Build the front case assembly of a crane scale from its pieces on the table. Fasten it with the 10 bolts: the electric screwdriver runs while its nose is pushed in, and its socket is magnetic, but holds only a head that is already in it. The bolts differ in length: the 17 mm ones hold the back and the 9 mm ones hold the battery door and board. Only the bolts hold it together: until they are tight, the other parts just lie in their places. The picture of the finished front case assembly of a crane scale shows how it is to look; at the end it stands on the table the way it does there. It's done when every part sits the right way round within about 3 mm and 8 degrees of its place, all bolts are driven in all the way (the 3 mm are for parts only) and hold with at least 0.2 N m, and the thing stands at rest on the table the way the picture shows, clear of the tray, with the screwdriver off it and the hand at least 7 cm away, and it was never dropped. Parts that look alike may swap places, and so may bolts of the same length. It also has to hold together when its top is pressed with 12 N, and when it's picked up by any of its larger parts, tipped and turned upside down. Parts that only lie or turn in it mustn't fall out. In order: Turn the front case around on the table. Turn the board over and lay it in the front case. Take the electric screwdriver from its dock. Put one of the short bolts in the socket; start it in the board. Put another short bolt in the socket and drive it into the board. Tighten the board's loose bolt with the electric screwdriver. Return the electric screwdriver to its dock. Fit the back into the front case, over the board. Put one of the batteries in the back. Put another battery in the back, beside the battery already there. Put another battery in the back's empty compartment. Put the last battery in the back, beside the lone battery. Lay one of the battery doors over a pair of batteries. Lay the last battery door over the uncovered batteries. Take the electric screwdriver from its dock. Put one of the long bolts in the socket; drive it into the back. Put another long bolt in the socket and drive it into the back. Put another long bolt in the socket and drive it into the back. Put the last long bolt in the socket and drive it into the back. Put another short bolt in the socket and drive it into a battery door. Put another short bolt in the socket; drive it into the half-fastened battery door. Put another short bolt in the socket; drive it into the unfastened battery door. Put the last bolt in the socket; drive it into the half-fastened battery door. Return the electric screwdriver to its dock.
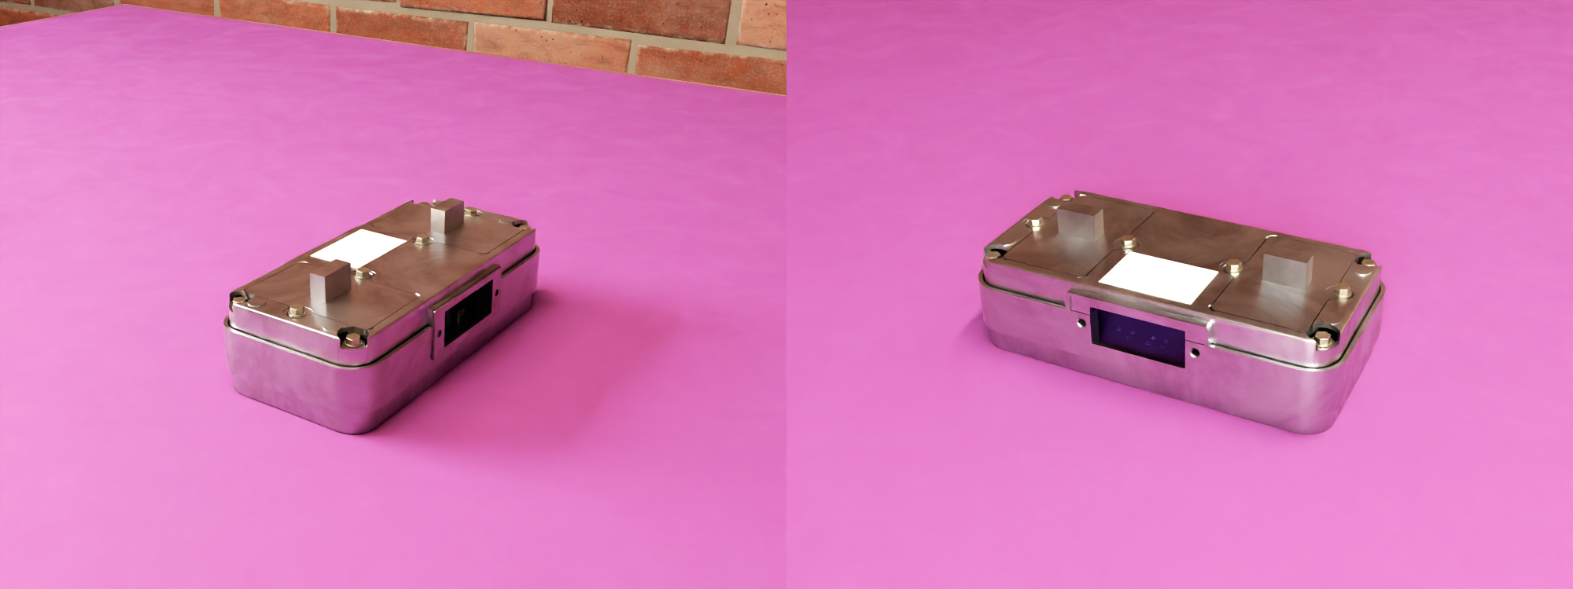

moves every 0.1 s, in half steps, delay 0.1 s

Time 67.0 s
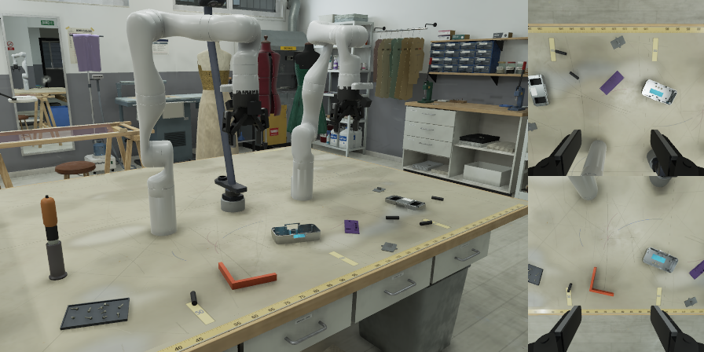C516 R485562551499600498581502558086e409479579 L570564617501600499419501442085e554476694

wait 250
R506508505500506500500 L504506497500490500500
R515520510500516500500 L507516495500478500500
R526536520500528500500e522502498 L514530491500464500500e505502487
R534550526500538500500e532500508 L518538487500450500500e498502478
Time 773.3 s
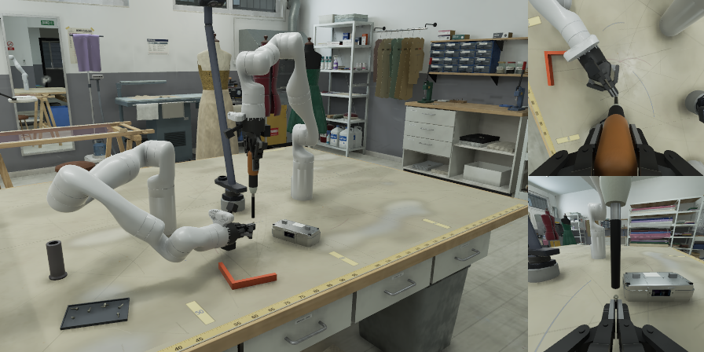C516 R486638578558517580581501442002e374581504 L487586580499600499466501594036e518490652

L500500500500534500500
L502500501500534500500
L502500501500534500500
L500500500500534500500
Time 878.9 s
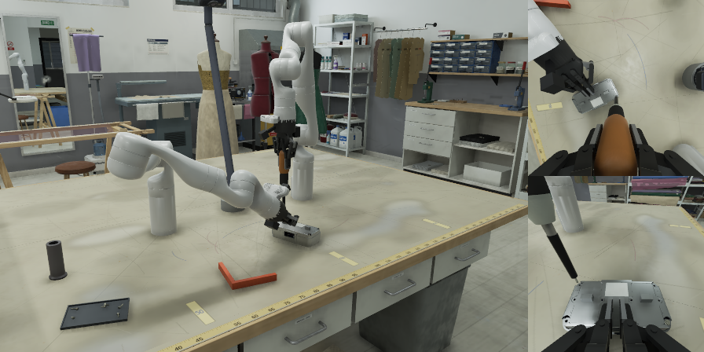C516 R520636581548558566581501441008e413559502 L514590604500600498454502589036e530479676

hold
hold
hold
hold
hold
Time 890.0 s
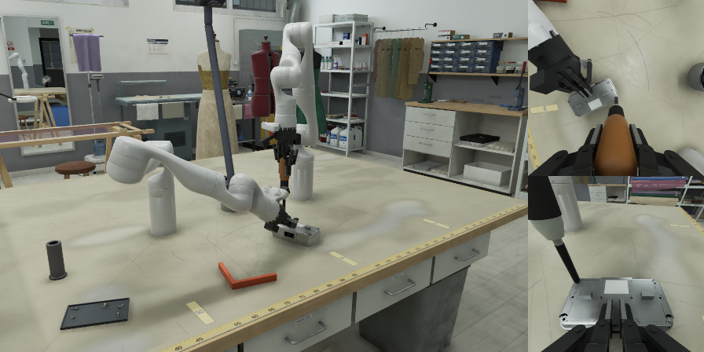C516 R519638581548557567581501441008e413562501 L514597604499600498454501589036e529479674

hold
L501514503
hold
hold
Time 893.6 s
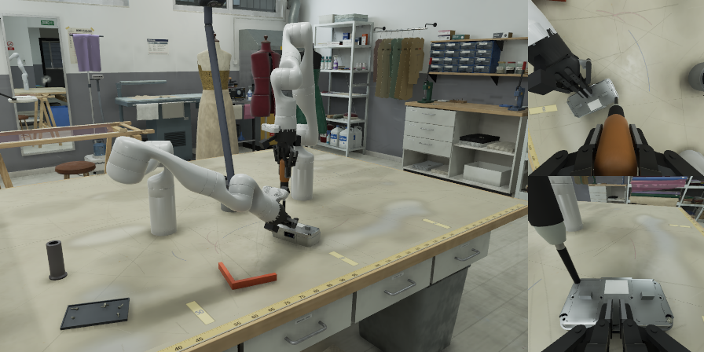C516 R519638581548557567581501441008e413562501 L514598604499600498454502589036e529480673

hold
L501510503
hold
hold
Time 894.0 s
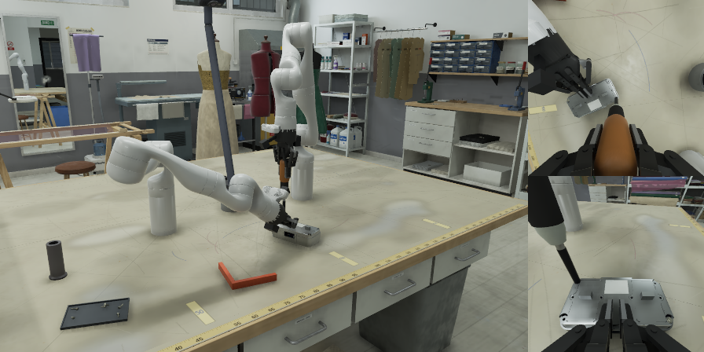C516 R519638581548557567581501441008e413562501 L514598604499600498454502589036e529480673

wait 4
L502512501
L502514501
hold
hold
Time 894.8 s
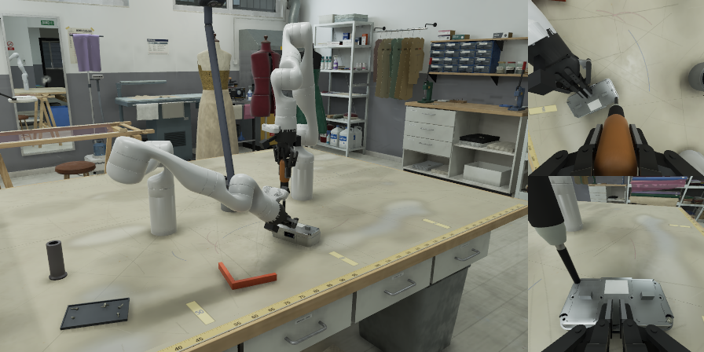C516 R519638581548557567581501441008e413562501 L514598604499600498454501589036e529480673

hold
hold
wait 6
Le522500491
hold
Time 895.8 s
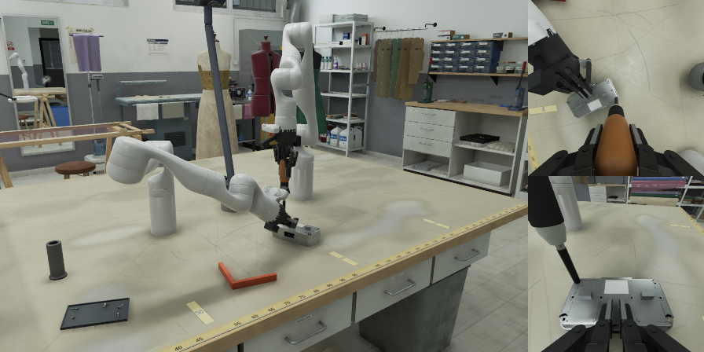C516 R519638581548557567581501441008e413562501 L514598604499600498454501589036e531480672

L501514503
hold
hold
hold
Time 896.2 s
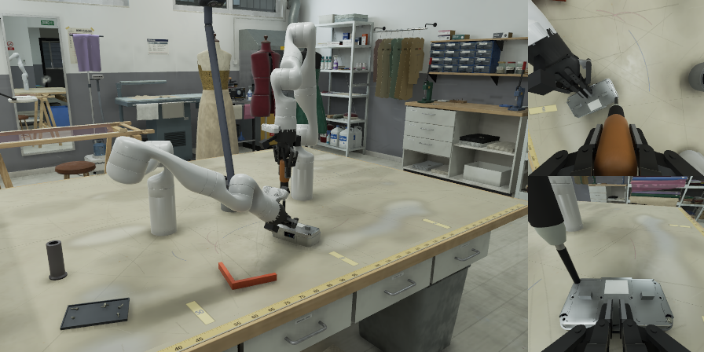C516 R519638581548557567581501441008e413562501 L514598604499600498454502589036e532480672

hold
hold
hold
hold
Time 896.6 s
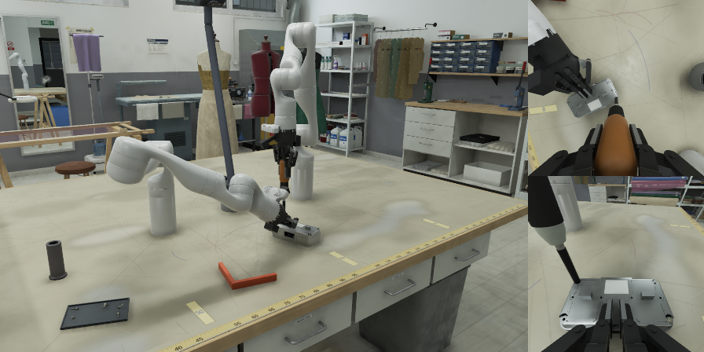C516 R520638581548557567581501441008e413562501 L514598604499600498454502589036e532480672

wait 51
L502510501
L502502501
L502494501
L500486500
L500480500
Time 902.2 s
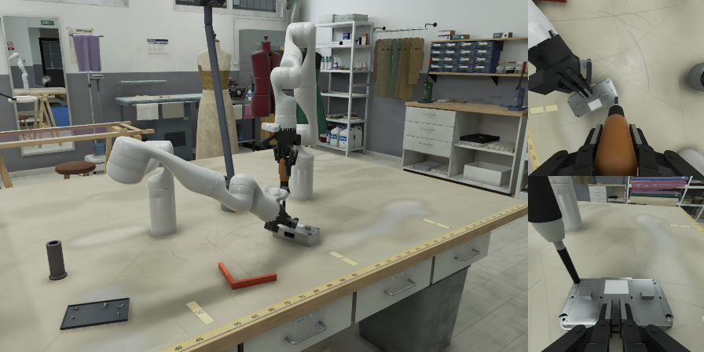C516 R520638581548557567581501441008e413562501 L514597604499600497454502589036e532479673

L500464500
R500510500 L500456500
R499500502 L500452500
R496490495 L499452497
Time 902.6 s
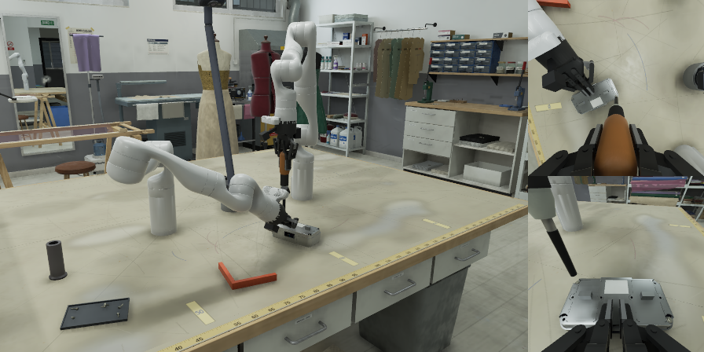C516 R519638581548557566581501441008e413562501 L514589604499600497454502589036e533478676

R487482486 L500462500
R477472470 L500478500
R467464458497500501500
R455462443493502505500
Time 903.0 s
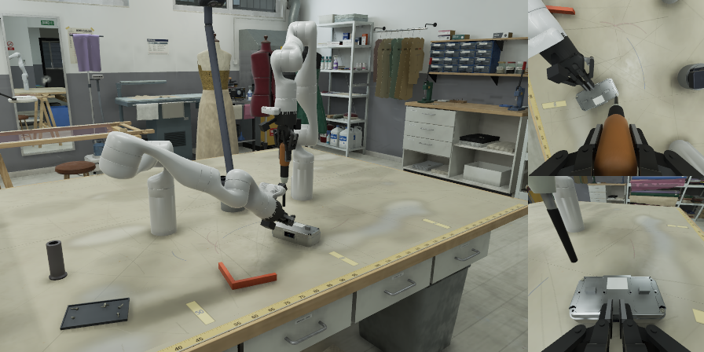C516 R515632576548559565580501441008e406557502 L514583604499600497454502589036e534478678

R440466437485506512500
R428478435475512523500
R421494439466516532500
R419506440460520538500
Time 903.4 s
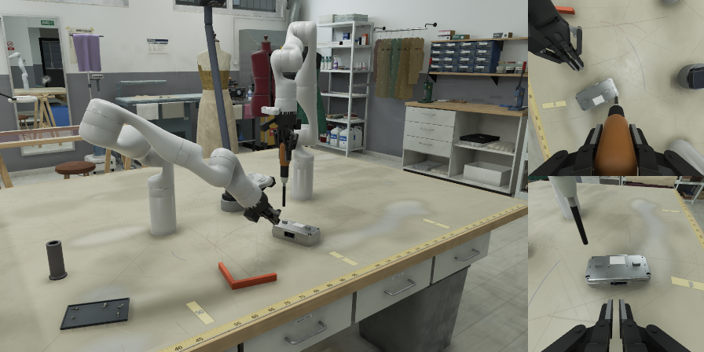C516 R500627562542576550575502434008e396531512 L514584604499600498454502589036e534478678

R418510442458520541500
R416510441460520542500
R415508438464522540500
R412508439470522536500
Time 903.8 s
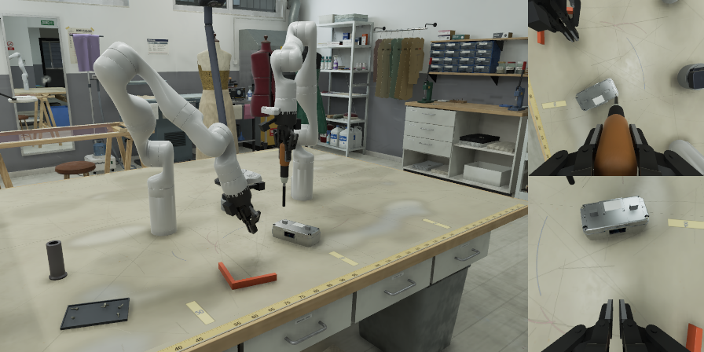C516 R482629549522595520563502422008e404501536 L514584604499600498454502589036e534478678

R412508439477522531500
R414508440482520527500
R416506441485520524500
R415506442490522520500
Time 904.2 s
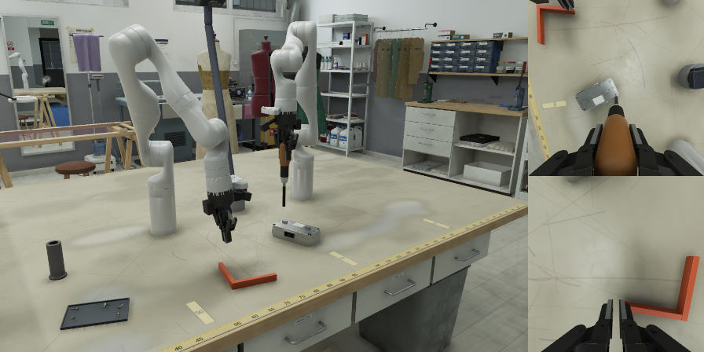C516 R463630536504600505550502413008e407493547 L514584604499600497454502589036e534478678

R415506442493522514500
R415508442494522511500
R416508441495522509500
R416508441497522505500
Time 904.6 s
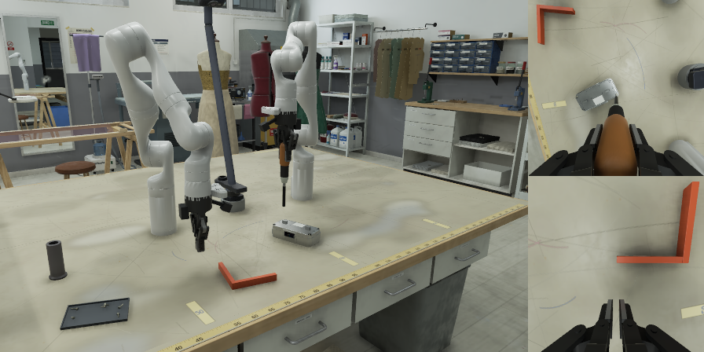C516 R444631524496600501534502406008e402492549 L514584604499600497454502589036e534478678

R416508441499520502500
R415508442500520500500
R417508443500522500500e447516489
R417508443499522502500
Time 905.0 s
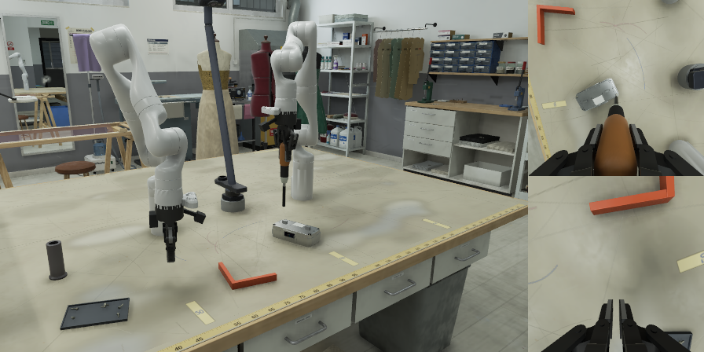C516 R426633512496600501519502402008e391494547 L514584604499600497454502589036e534478678

R415508442499522502500
R414508444500522500500
R417508443500522500500
R418508444500522500500
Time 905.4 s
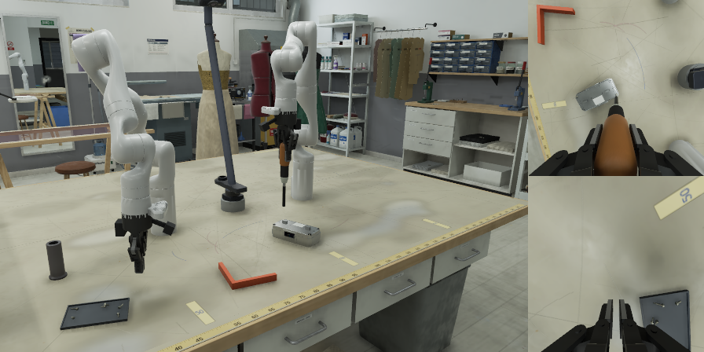C516 R410634501496600502504502400008e384497545 L514584604499600497454502589036e534478678

R418506442499522502500
R416508441499522502500
R415508442500520500500e455532483
R417508448500520500500
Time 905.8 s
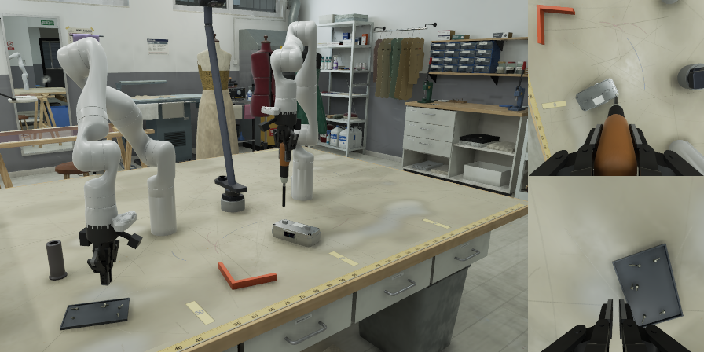C516 R389636487496600503486502401008e372504541 L514584604499600497454502589036e534478678

R428508452500518500500
R445512463499514502500
R463516476499510502500
R482516486
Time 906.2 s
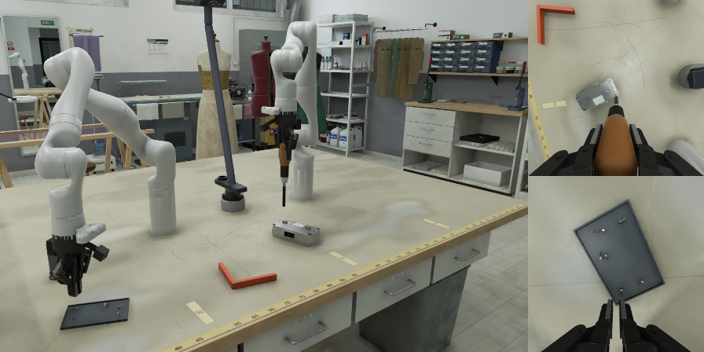C516 R377639479496600503476502403008e367509538 L514584604499600497454502589036e534478678

hold
hold
hold
R500500500
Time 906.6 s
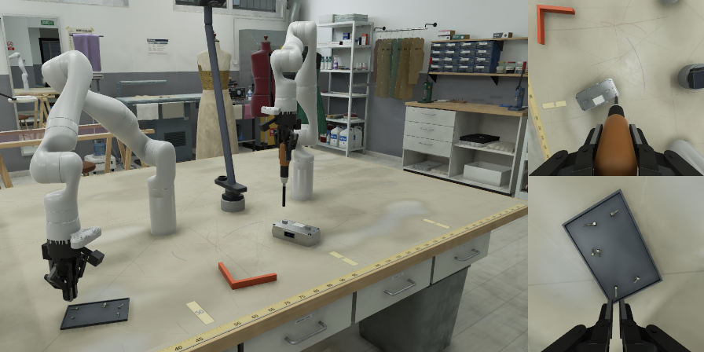C516 R376640479496600503475502403008e366510537 L514584604499600497454502589036e534478678

R500500500
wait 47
R500500500500502500505
R505506498
R515514497499500497500
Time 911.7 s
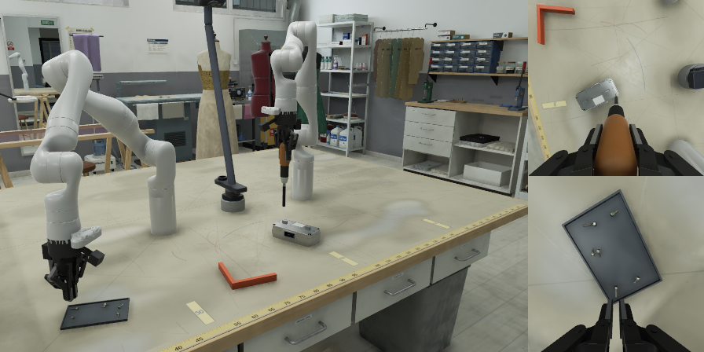C516 R376640479496600503474502403014e367510537 L514584604499600497454502589036e534478678

R521520495500498496500
R521520495498498495500
R516520495498500495500
R505518498
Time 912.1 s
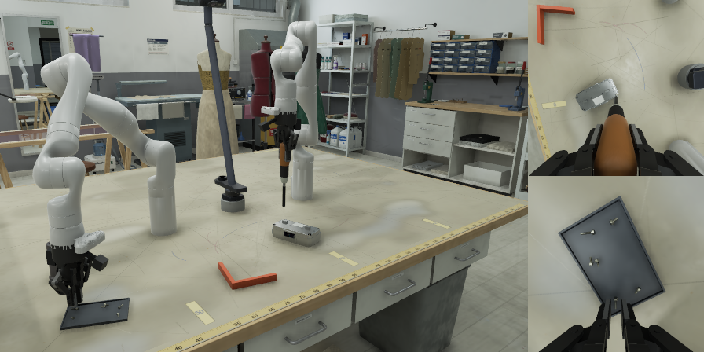C516 R380644477499600502475502403013e366513534 L514584604499600497454502589036e534478678

R498514499
R500512500
hold
hold
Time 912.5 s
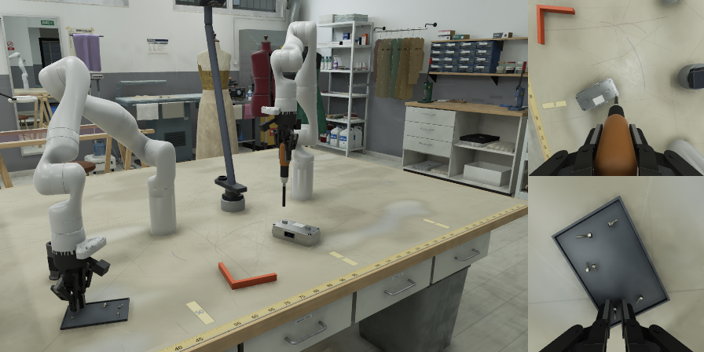C516 R380647477500600502475502403013e366514533 L514584604499600497454502589036e534478678

hold
hold
hold
Re513496496
hold
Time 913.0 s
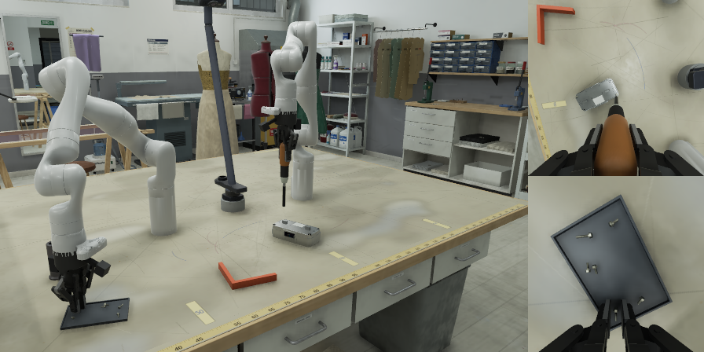C516 R380647477500600502475502403013e367514533 L514584604499600497454502589036e534478678

R501500498
hold
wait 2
R500500500500500500493
hold
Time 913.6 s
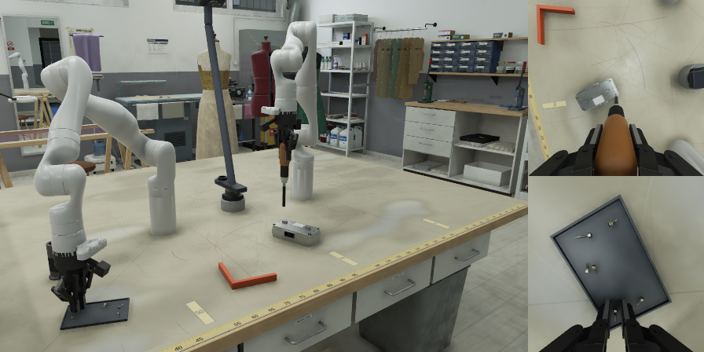C516 R380647477500600502475502403013e367514533 L514584604499600497454502589036e534478678

hold
hold
hold
R500496500
R500494500500500500497
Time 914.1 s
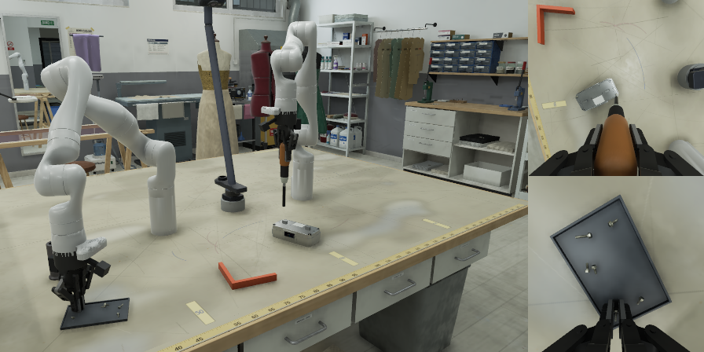C516 R380647477500600502475502403006e367514533 L514584604499600497454502589036e534478678

R500490500
R503492499
R511494497
R518498496
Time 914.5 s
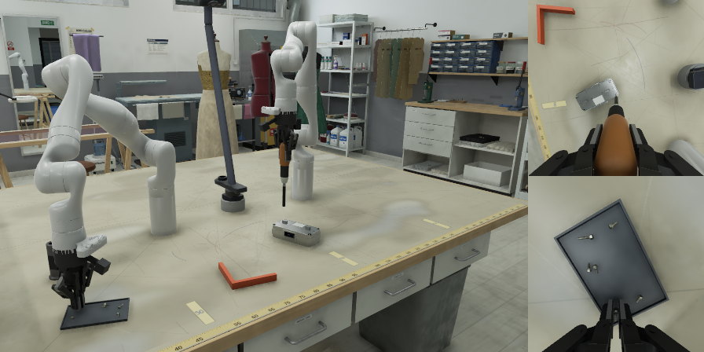C516 R381645477500600502475502403006e368513534 L514584604499600497454502589036e534478678

R521500495
R518500496
R519500494
R516502495
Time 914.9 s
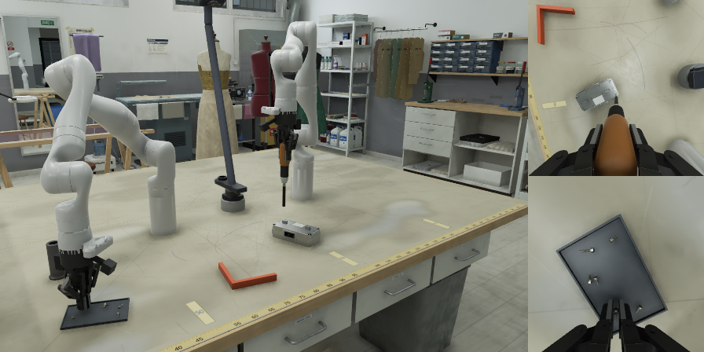C516 R385645476500600502475502403006e371513532 L514584604499600497454502589036e534478678

R510508498
R503510499
R500508500
R500504500500500500508
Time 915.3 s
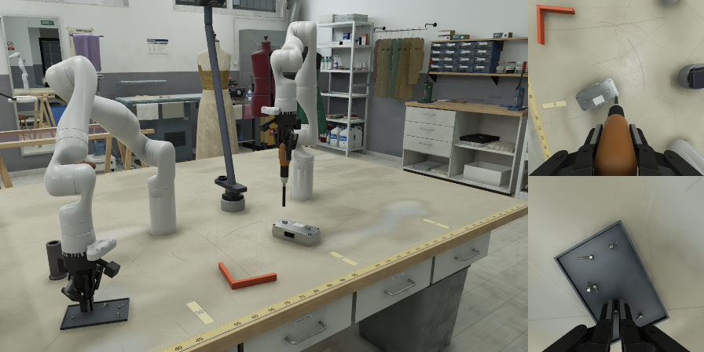C516 R387647476500600502475502403006e371514531 L514584604499600497454502589036e534478678

hold
hold
hold
hold
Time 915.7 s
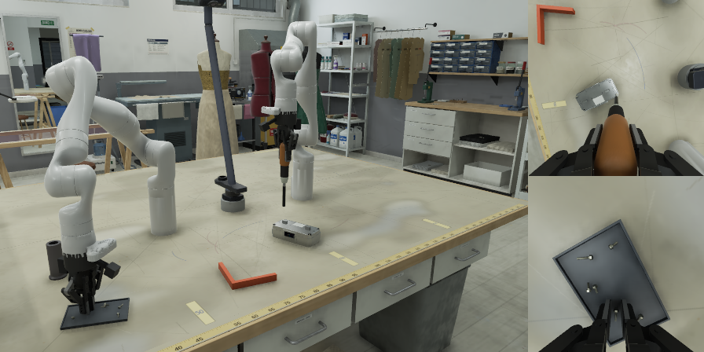C516 R387647476500600502475502403015e371514531 L514584604499600497454502589036e534478678

hold
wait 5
Re536488496
R500498500
R501490498
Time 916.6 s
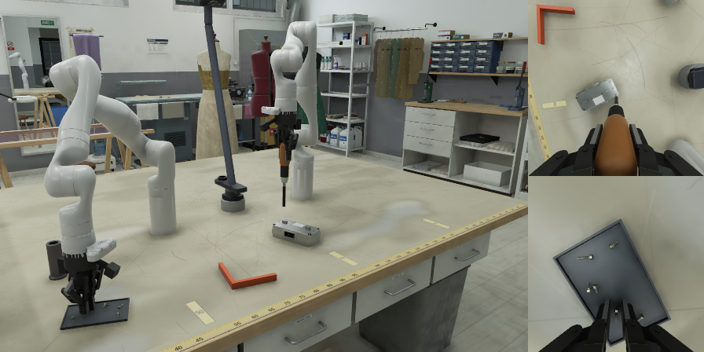C516 R387647476500600502475502403014e376512530 L514584604499600497454502589036e534478678

R496482500500500500495
R491472500501500503500
R481472506502500505500
R481476506500500504500
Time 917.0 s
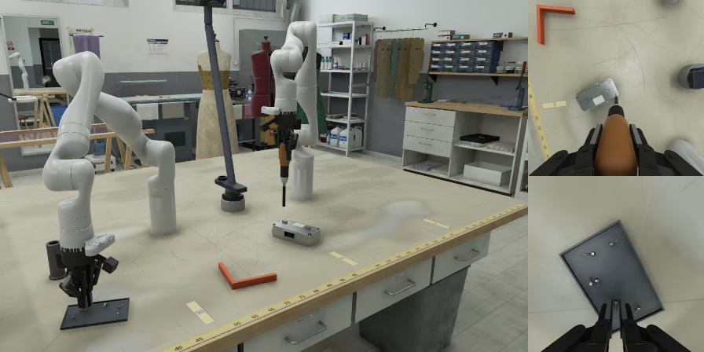C516 R385642476498600503475502403009e376509533 L514584604499600497454502589036e534478678

R484482505500500504500
R489492503
hold
hold
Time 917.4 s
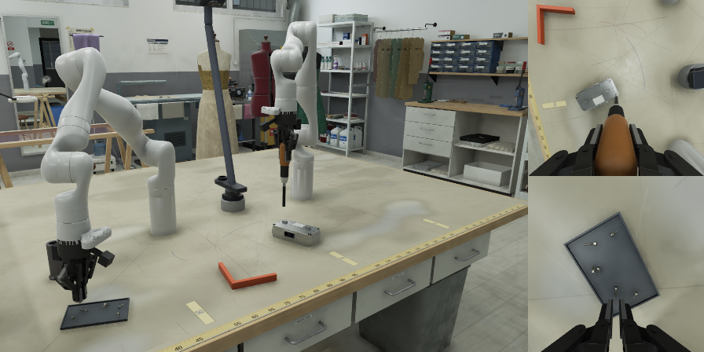C516 R382640477496600503475501403008e376508534 L514584604499600497454502589036e534478678

R500500500
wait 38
R500504500
R499512502500502500500
R499518502500504500500
R500520500500504500500
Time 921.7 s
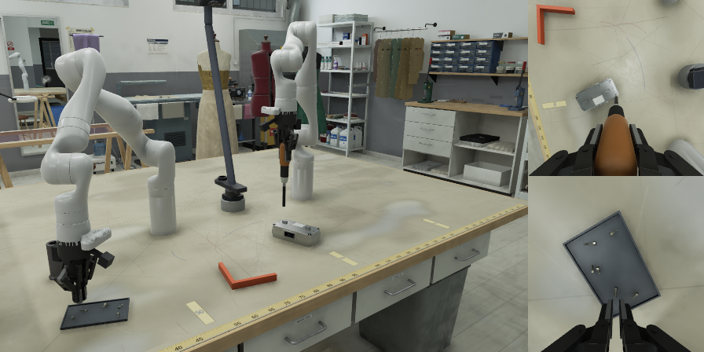C516 R382641477496600503474502403008e376509533 L514584604499600497454502589036e534478678

R500514500
R500508500500502500500
hold
R500500500
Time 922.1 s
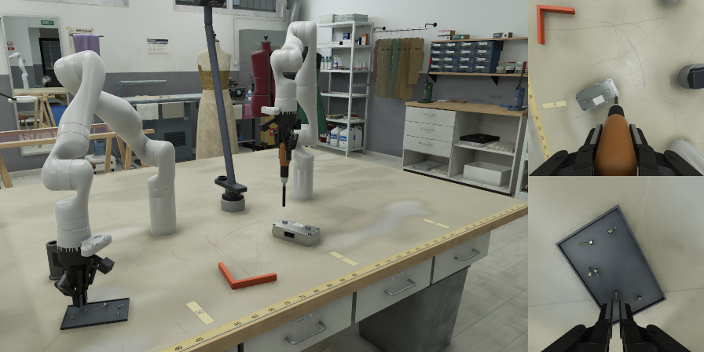C516 R382644477496600503472502404008e377510532 L514584604499600497454502589036e534478678

hold
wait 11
R500502500
R500504500
R500506500
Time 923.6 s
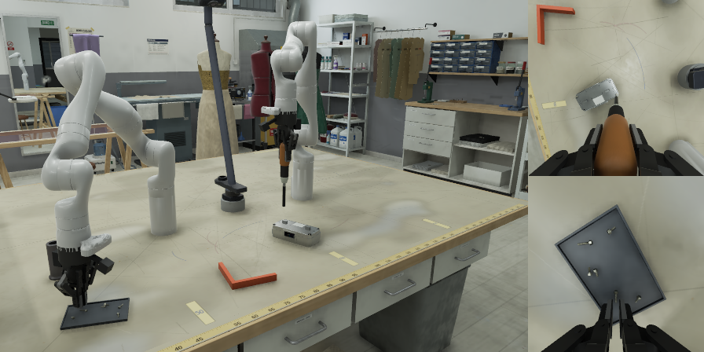C516 R382644477496600503472501404008e376510532 L514584604499600497454502589036e534478678

R500510500
R500512500
R502512501
R501508498
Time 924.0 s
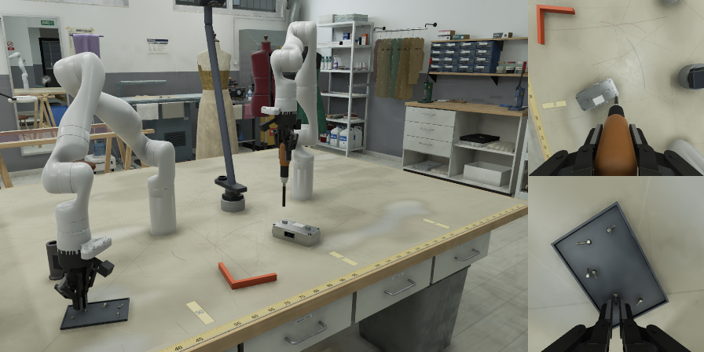C516 R382646477496600503472502404008e376511531 L514584604499600497454502589036e534478678

R500508500
hold
hold
hold
hold
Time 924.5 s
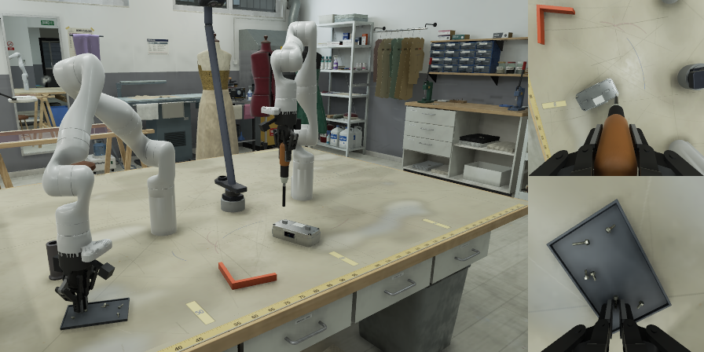C516 R382647477496600503472501404008e376511531 L514584604499600497454502589036e534478678

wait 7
R500504500500500500495
hold
hold
hold
hold
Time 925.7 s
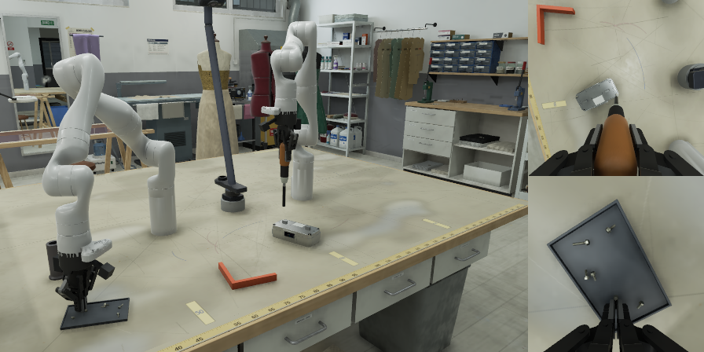C516 R382647477496600503472501404002e376511531 L514584604499600497454502589036e534478678

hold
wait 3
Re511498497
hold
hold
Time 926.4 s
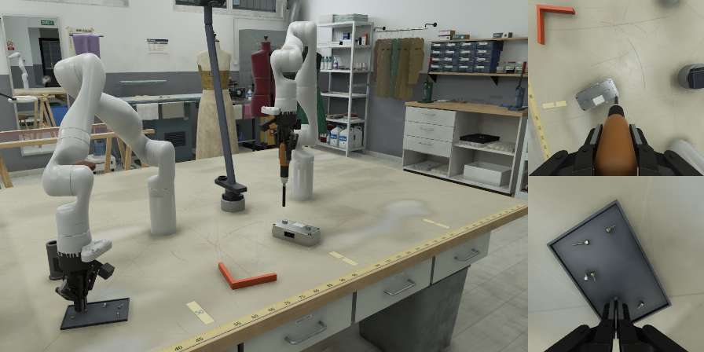C516 R382647477497600503472501404002e378511531 L514584604499600497454502589036e534478678

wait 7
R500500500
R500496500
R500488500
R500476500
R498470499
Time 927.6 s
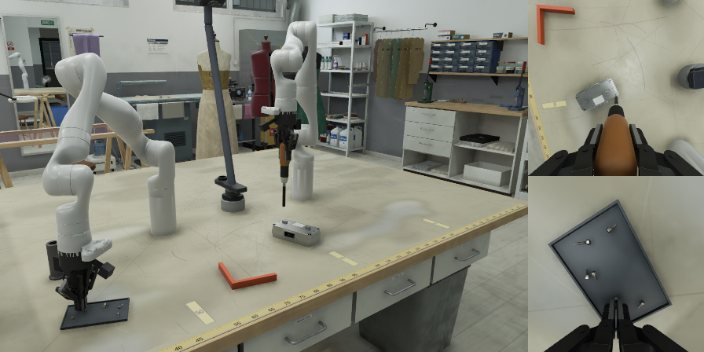C516 R382646477496600503472501404004e378510532 L514584604499600497454502589036e534478678

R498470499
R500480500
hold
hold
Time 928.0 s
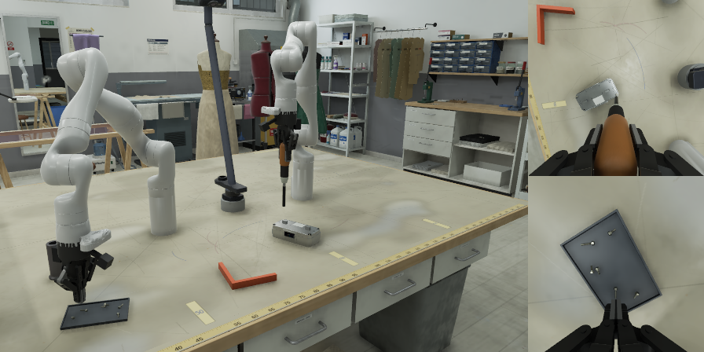C516 R382640477496600502472501404000e378507534 L514584604499600497454502589036e534478678

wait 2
R500500500500500500509
R500498500
R501494498
hold
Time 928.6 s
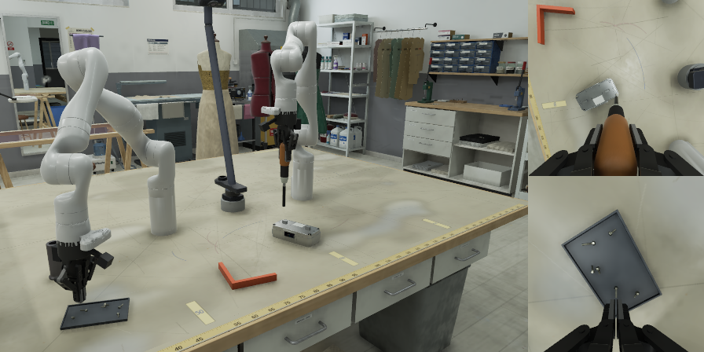C516 R382640477496600503472501404008e378507534 L514584604499600497454502589036e534478678

R501496498
hold
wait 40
R500504500
R500512500
